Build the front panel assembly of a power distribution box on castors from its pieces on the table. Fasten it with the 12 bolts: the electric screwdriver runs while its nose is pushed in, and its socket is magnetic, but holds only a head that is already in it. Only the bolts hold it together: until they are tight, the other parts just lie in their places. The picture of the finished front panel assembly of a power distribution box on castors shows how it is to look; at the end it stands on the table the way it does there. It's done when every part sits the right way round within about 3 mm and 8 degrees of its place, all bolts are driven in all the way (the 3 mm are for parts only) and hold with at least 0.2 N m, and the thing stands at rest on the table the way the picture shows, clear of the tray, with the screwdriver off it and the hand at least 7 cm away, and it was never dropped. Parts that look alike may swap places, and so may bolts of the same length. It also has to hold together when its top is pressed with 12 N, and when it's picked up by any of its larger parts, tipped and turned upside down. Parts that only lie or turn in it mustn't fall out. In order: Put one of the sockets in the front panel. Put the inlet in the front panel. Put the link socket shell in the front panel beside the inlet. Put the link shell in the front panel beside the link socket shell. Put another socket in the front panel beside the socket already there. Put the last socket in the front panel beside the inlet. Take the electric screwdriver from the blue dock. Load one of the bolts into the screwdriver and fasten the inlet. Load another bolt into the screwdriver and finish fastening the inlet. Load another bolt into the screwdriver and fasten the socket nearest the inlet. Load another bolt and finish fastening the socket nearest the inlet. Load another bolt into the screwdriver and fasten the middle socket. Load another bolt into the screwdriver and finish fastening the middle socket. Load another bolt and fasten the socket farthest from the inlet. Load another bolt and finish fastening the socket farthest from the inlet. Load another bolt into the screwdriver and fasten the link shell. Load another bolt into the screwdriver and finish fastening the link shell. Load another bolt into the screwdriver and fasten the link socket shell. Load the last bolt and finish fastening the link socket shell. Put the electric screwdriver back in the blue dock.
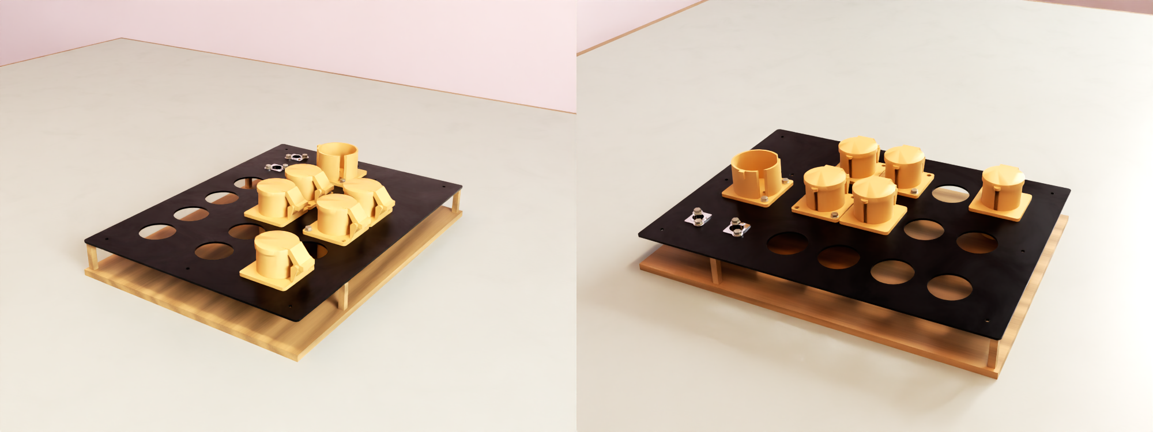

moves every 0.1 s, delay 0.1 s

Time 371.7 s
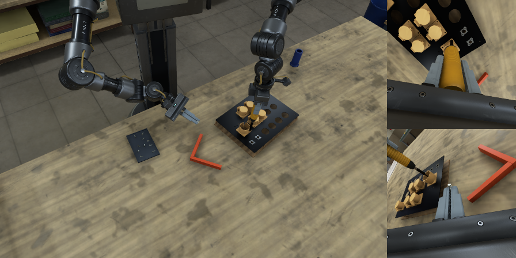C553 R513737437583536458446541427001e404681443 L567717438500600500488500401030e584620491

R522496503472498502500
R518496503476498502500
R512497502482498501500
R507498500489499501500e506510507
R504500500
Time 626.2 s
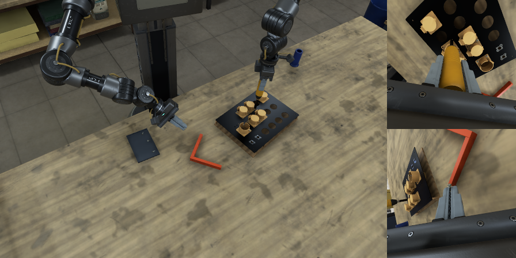C553 R499741433576563480435567463001e388673442 L577717470500600500488500401030e606617514

R519496505478492494500 L500504500
R519496505477493495500e512516506 L500504500500500500500
R520495504477495496500
R520495505477496497500
R519496505476498498500
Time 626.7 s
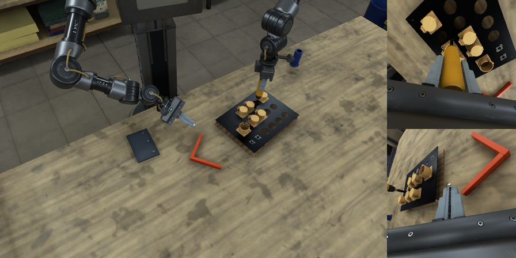C553 R509739435583546470447551432001e393680445 L577717470500600500488500401030e606617514

R519496504476500499500
R519496504476501499500
R518495504476501499500
R518495505476501499500
R516495504479501499500
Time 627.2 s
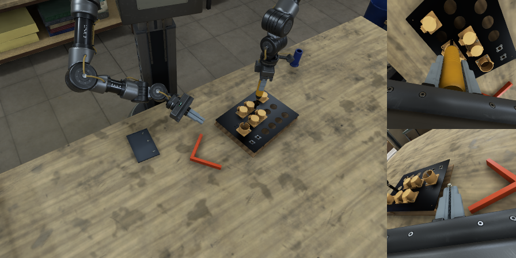C553 R518737438584530456449521417001e403691450 L577717470500600500488500401030e606617514

R511497503484501499500e519511509
R507498501490501500500
R504499500495500500500
hold
R501501500
